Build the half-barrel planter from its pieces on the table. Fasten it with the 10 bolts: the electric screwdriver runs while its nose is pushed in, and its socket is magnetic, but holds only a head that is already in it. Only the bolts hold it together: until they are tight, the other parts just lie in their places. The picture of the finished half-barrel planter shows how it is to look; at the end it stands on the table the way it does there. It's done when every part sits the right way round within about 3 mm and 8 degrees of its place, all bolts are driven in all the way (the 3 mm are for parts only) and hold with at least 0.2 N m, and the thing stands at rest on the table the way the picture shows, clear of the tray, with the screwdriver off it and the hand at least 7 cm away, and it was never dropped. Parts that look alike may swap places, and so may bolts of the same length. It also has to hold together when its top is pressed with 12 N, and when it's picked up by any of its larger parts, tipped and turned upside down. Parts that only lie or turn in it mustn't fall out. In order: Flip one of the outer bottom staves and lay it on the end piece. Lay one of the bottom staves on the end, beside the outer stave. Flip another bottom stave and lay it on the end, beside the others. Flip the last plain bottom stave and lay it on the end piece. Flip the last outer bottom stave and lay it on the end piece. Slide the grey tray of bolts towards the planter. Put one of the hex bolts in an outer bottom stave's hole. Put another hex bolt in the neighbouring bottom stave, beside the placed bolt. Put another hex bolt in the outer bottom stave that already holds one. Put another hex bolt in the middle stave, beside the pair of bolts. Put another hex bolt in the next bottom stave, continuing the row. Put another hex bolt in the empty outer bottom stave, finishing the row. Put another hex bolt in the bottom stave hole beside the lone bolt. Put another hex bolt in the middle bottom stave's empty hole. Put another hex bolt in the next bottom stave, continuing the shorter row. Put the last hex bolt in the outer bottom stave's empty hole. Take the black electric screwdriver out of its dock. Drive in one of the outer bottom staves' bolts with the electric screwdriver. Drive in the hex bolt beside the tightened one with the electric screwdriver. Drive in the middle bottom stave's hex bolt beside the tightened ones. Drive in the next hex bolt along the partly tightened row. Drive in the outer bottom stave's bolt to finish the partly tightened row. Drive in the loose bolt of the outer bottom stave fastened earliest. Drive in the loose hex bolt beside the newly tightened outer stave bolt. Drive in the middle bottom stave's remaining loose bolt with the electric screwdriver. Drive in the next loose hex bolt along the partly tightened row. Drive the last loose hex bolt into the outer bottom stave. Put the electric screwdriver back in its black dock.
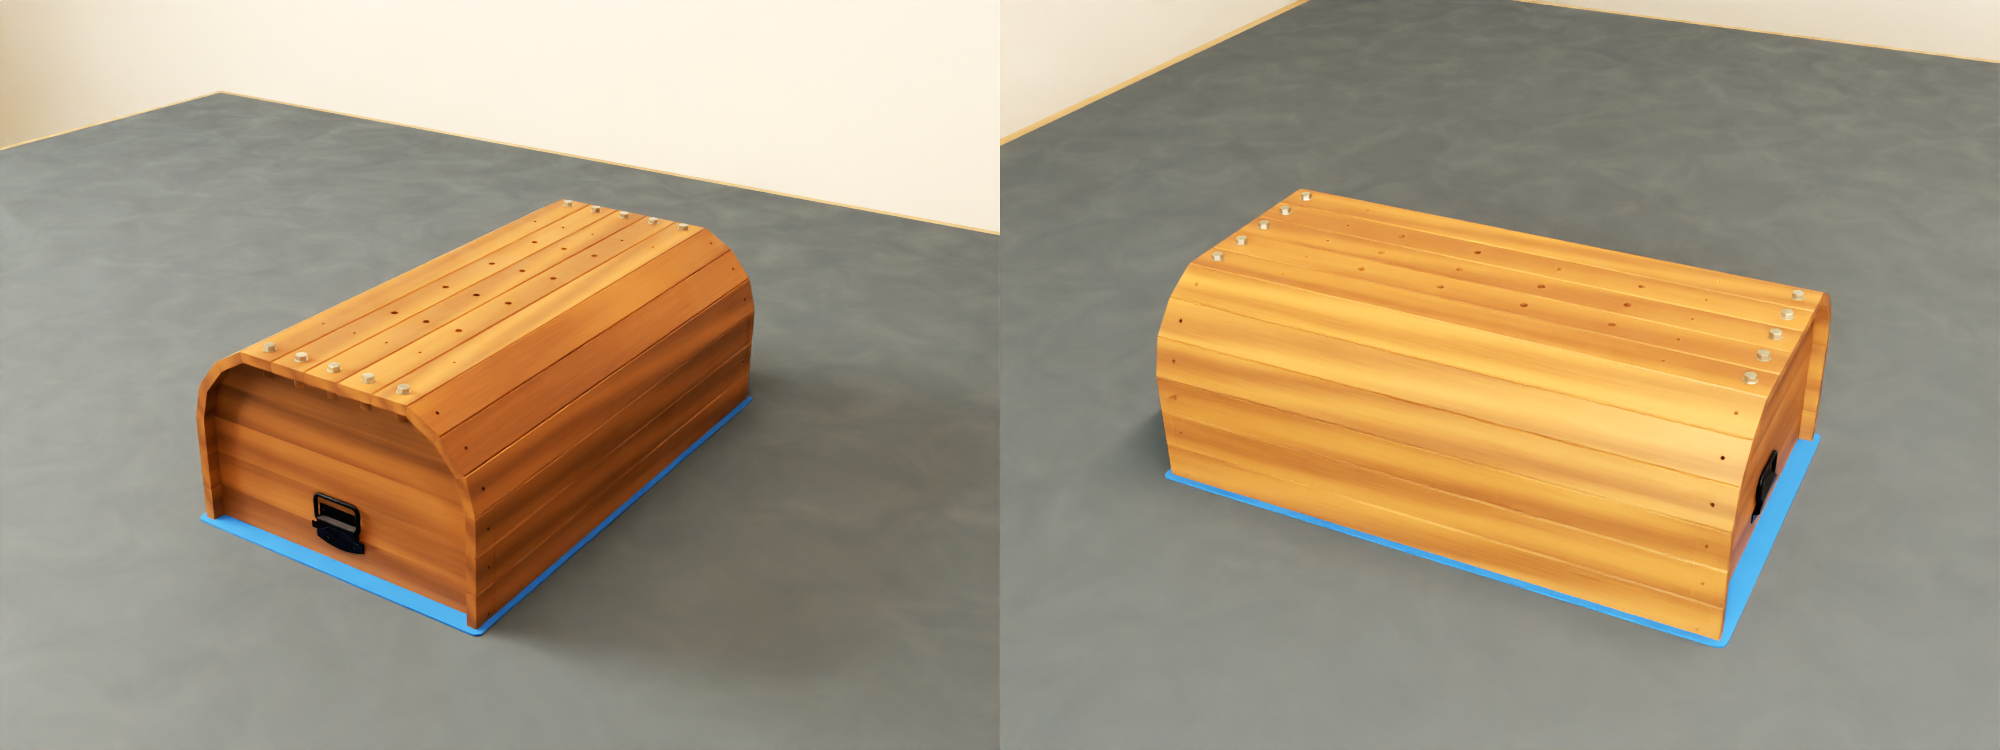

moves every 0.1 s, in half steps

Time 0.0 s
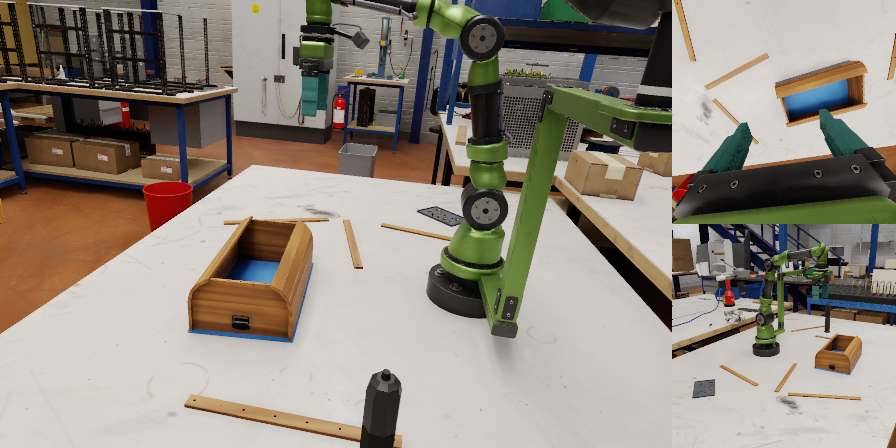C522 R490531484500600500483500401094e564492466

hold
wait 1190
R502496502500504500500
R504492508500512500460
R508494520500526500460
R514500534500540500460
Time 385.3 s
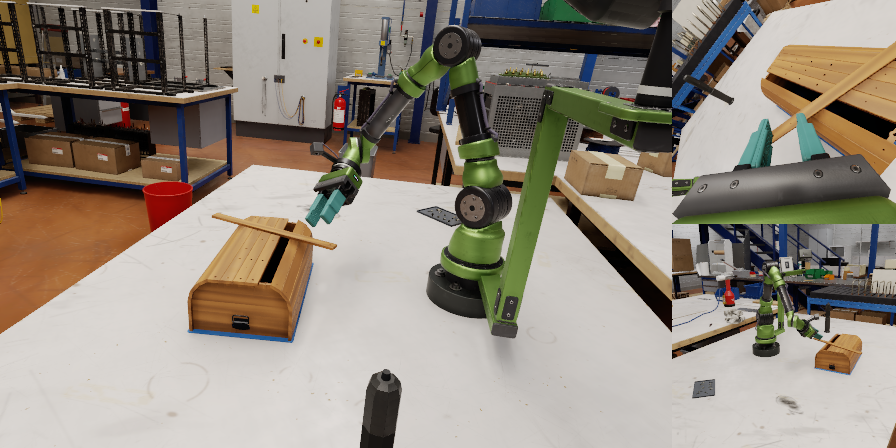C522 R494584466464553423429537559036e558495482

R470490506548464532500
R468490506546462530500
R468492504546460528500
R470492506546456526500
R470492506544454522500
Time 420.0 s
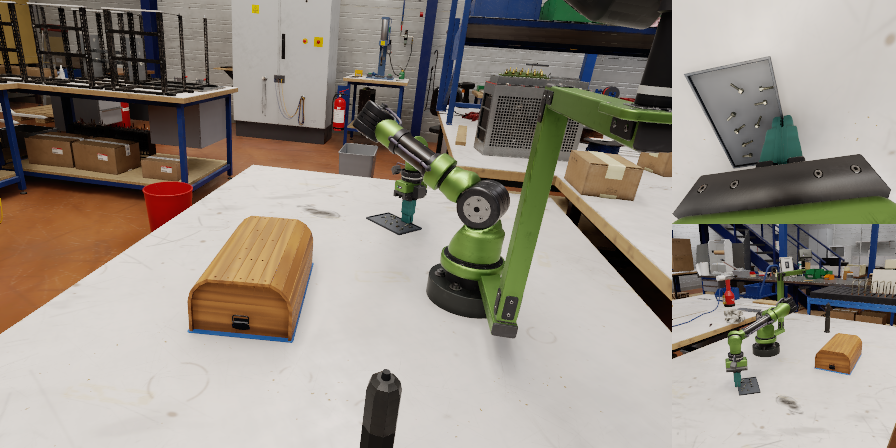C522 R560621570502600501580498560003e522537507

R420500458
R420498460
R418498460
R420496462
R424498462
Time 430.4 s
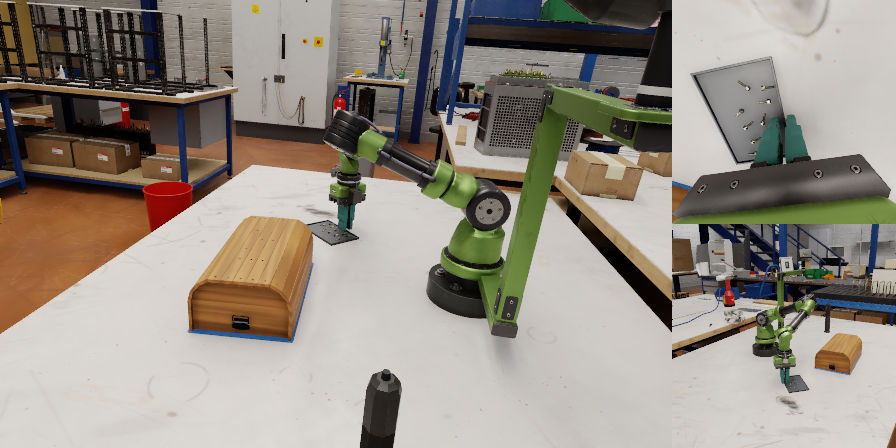C522 R513619546500600499581501558011e507538472

R494476498486518504505
R490476496478528506500
R486478494468538508500
R480482496462546506497
R476484498460548504500
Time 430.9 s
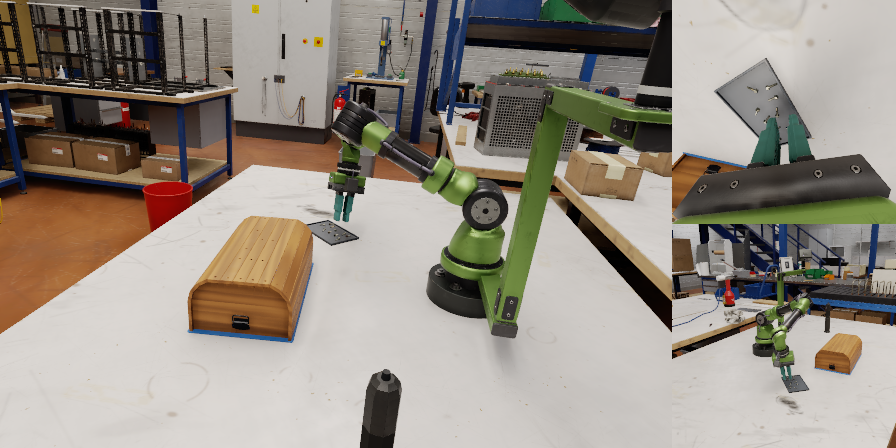C522 R509613545490596473595517525015e511535484

R474488498458546502500
R472490496456544500500
R472490496454544496500
R474492496452542492500
R476496496454538490500
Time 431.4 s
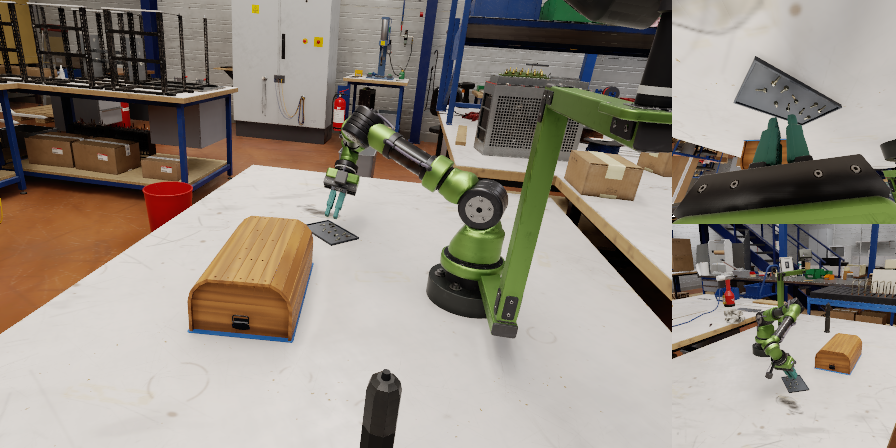C522 R502611544475578443596513477013e517540502

R480500498458532490500
R484506498466526492500
R490512498476518494500
R494514498486510498500
R498512498494504500500
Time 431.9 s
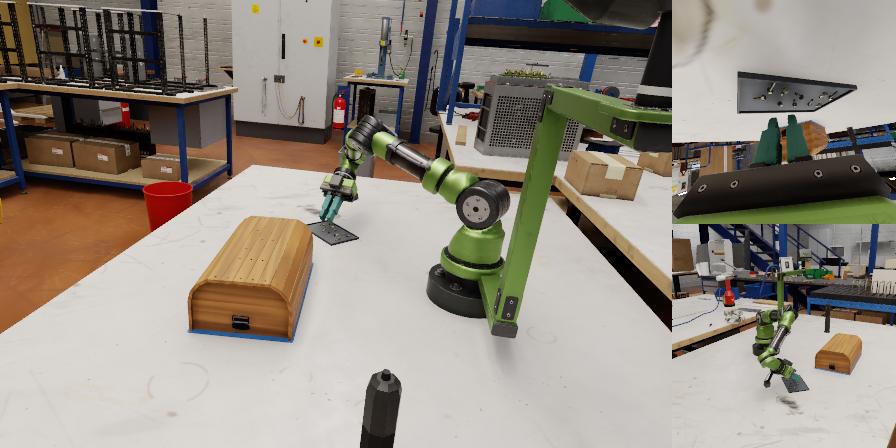C522 R498613543468564430591500458013e521546511

hold
R500502500
hold
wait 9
R498506498
R496512496
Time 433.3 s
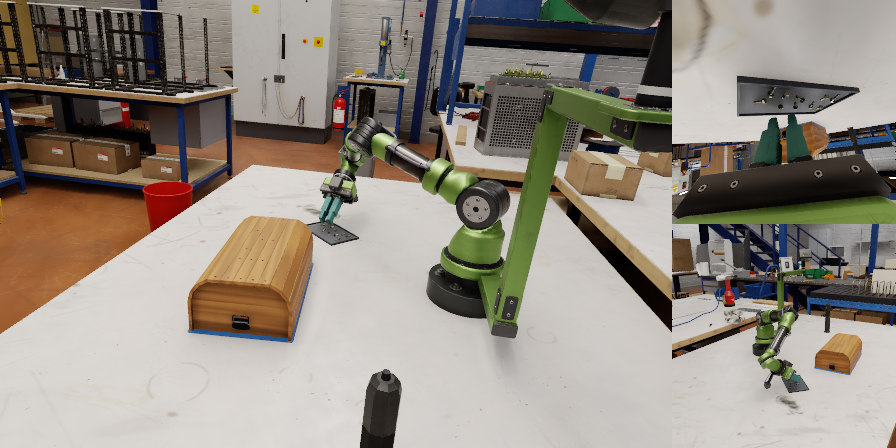C522 R498614543468564430591500458013e521547511

R496518496
R498522496
R498518496
R498512498
hold
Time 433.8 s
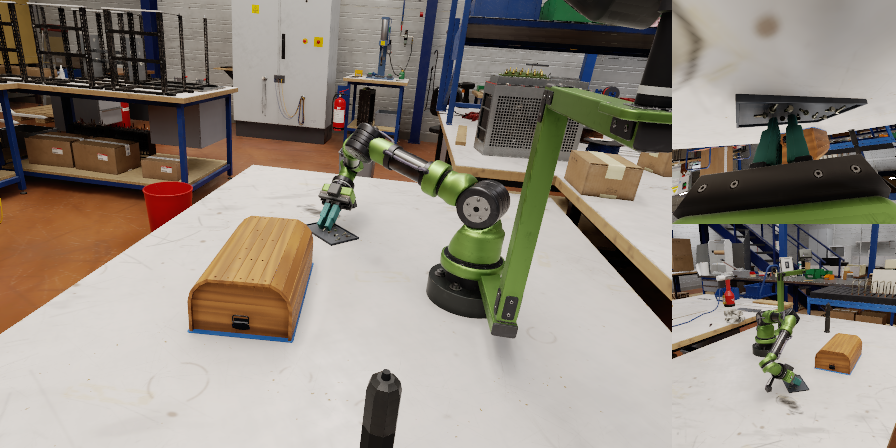C522 R498619542468564430591500458013e519550511

hold
R502502500500500500487
hold
hold
hold
hold
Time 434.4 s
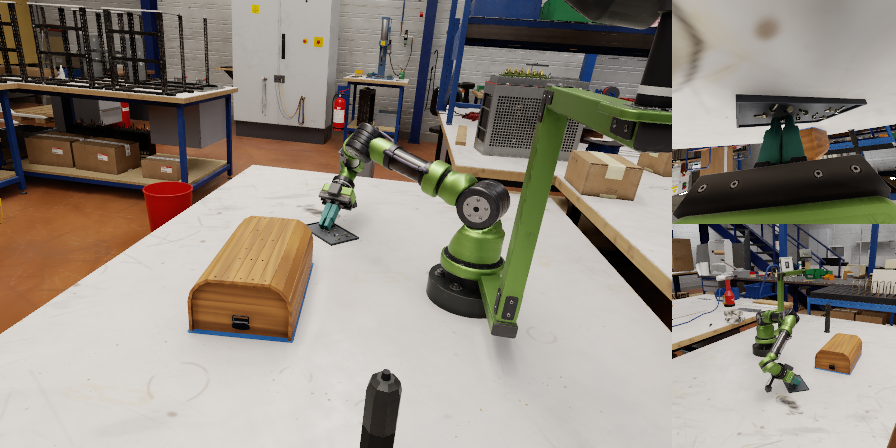C522 R498619542468564430591500458006e520550511

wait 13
R500500500
R498492498
R498482498502496502500
R496466498506490508500
R494456496510482516500
R490450494516470526500
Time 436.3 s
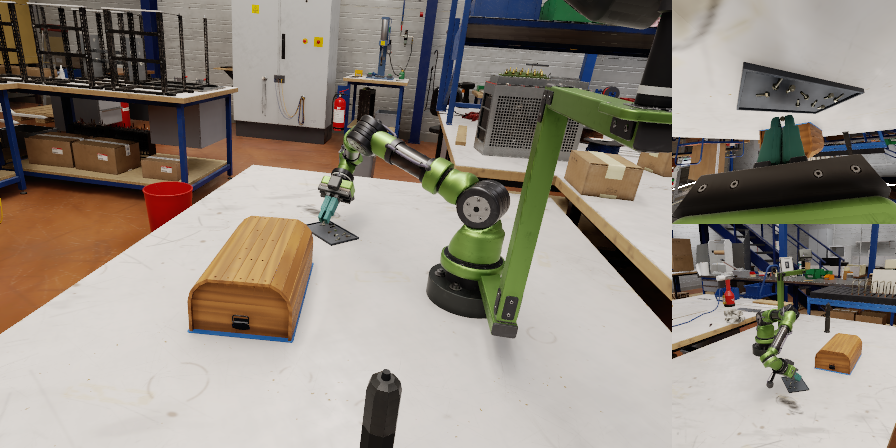C522 R497612542469565431593508465006e520545510

R488450492522462532500
R486454488524458536500
R482462486524454538500
R478464482524452538500
R474464478524450538500
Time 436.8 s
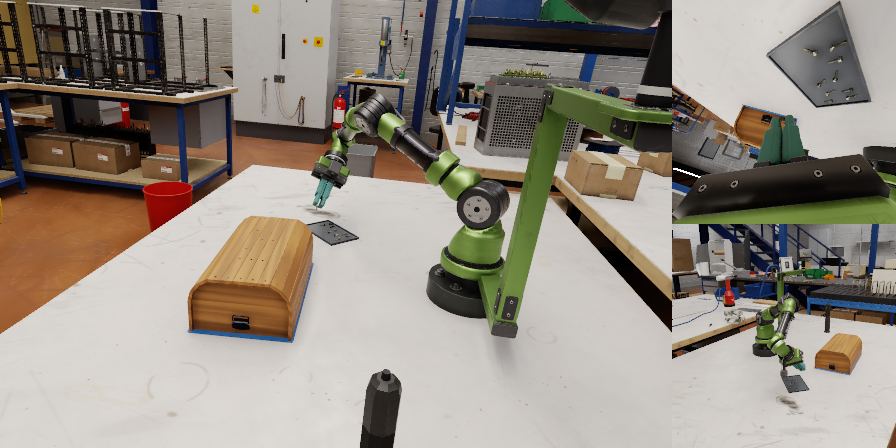C522 R492600538474570434590543510006e523532505

R472466476524450538500
R472468476522450538500
R470470474522450536500
R468472472522450534500
R466474468520448534500
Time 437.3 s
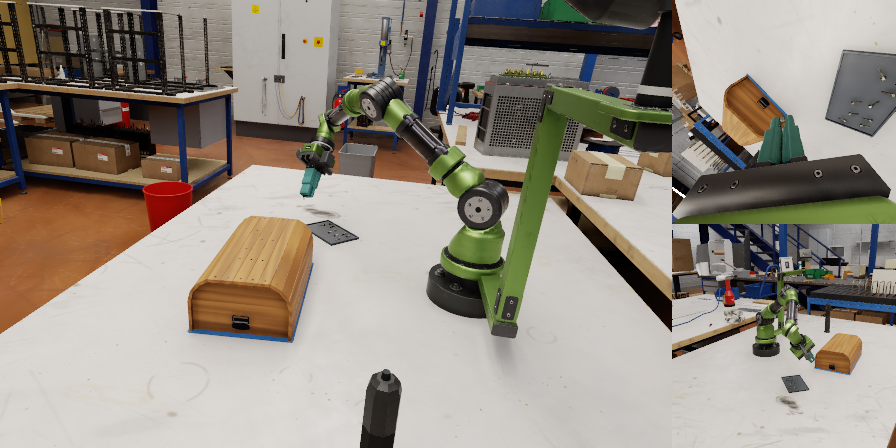C522 R484591531479576439554561558006e525523498

R466476464518448534500
R466478464518448534500
R466480464518446534500
R466482464518444532500
R466484466518446532500
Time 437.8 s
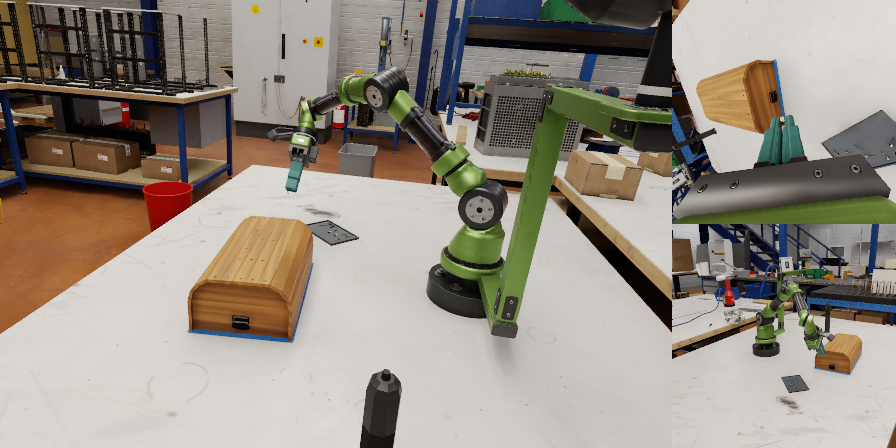C522 R474586521484581443496557582006e527518493

R468488464516444532500
R470490462514444530500
R472494462514444530500
R474496464514444530500
R474498464514442528500
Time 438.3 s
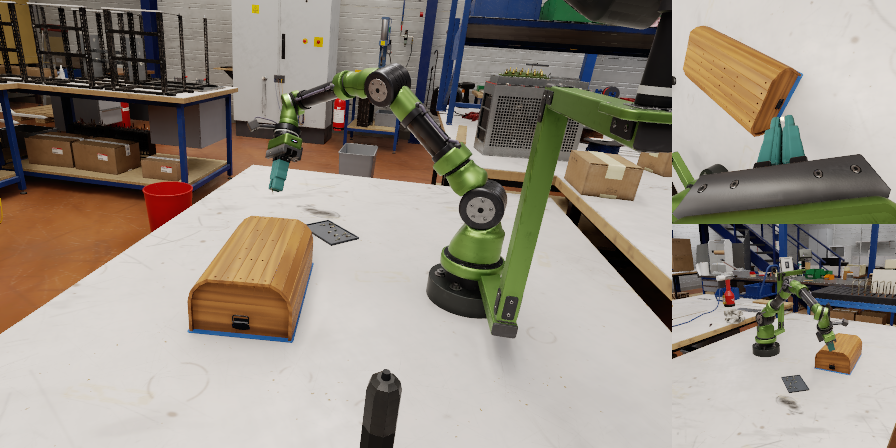C522 R466583511489585448439535571006e527515489

R476500464512442526500
R480502466510442526500
R484506468510442526500
R484510468510444526500
R486516470508450522500
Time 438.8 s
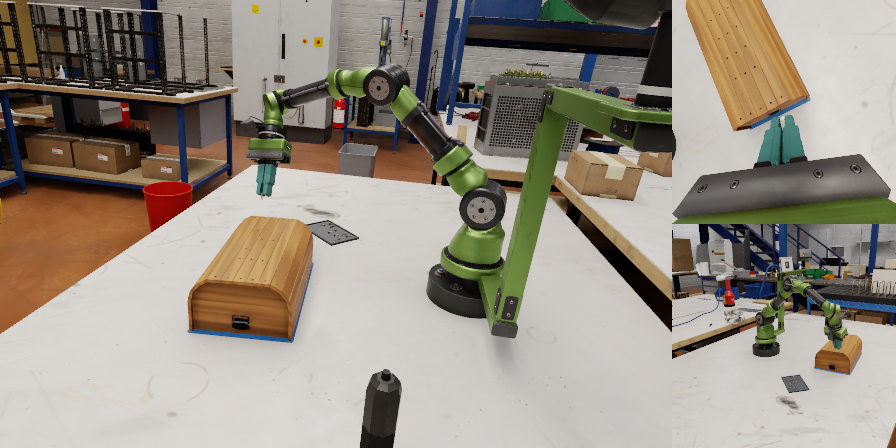C522 R461584502495588453405509528006e526515486

R490522472506460516500
R492526476504474510500
R496522484502488504500
R498514490
R500506496500500500500
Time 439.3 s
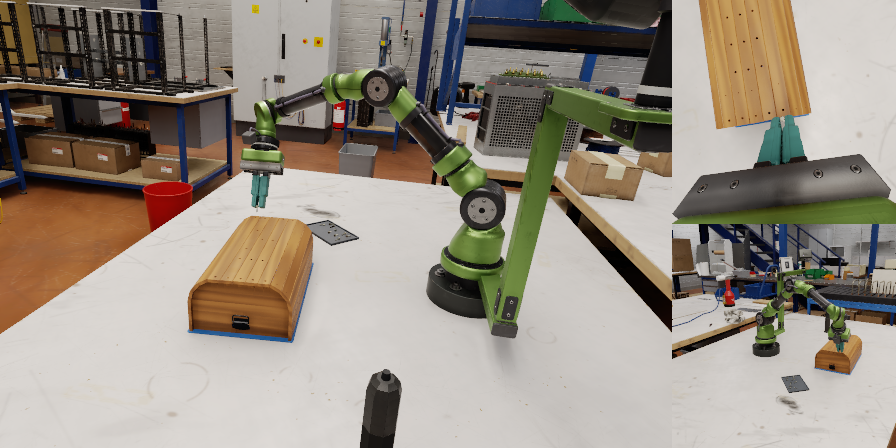C522 R459590496497589455400501507006e525516484

hold
hold
R500500500
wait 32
R500500498
R500502492
R500504486
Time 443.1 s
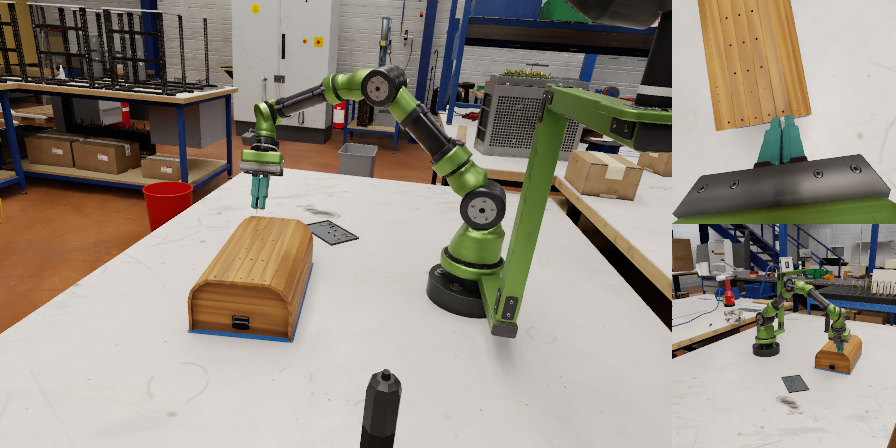C522 R459590496497590456400500507006e525515484

R500506484
R498506488
R500504494
R500504498
hold
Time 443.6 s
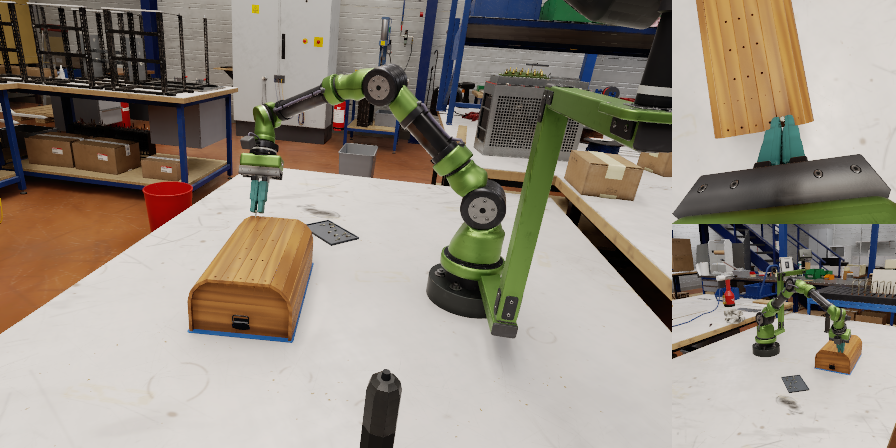C522 R459592493497590456400500507006e525515483

R500504500
hold
R500504500
hold
R500502500
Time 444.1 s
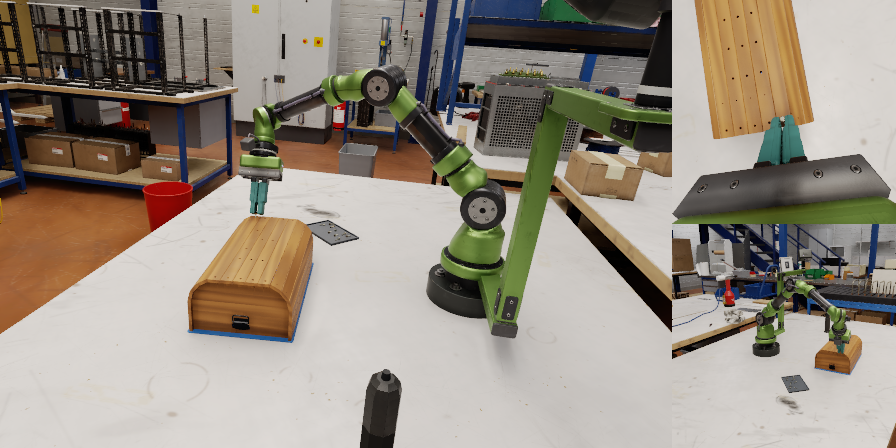C522 R459593493497590455400501507006e525515483

hold
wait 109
R500502502
hold
R500502502
hold
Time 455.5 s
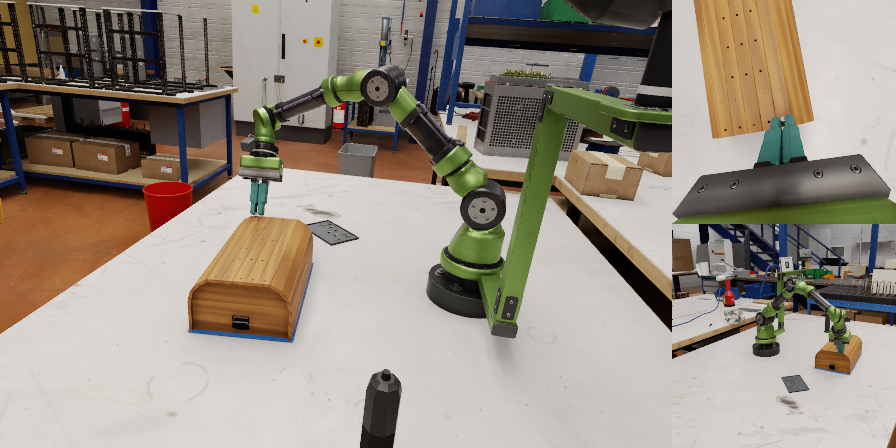C522 R459593493497590455400500507006e524515483

hold
R500502500500498500514
R500502500500498500504
hold
R500496502
R500492506
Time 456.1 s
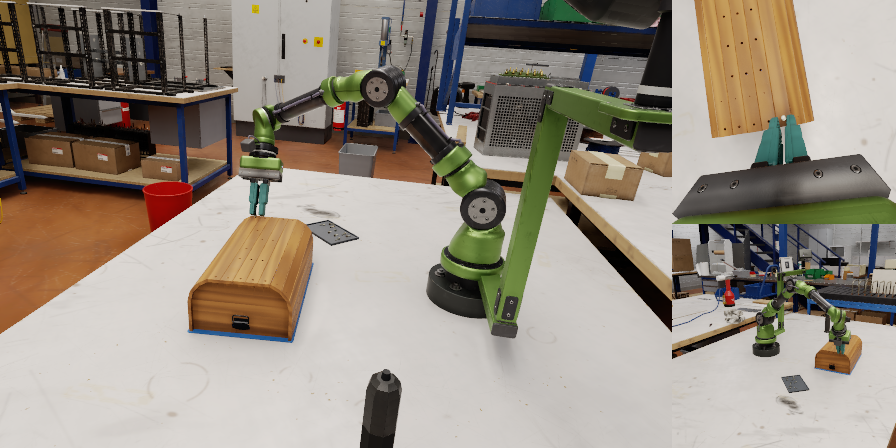C522 R459593494498589455400500506010e524516483

R506484514506502498500
R512476526514504494503
R524474544526508490500
R538480564542510484500
R554490578552514480500
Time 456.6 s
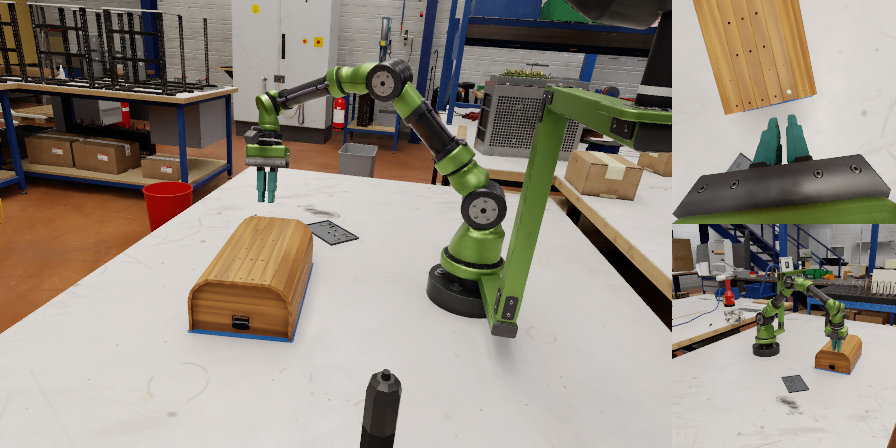C522 R464588504503597474401506512013e527512480

R566502584554516480500
R576514584556514482500
R582524582556514484500
R584534578554514486500
R582542572556514488500
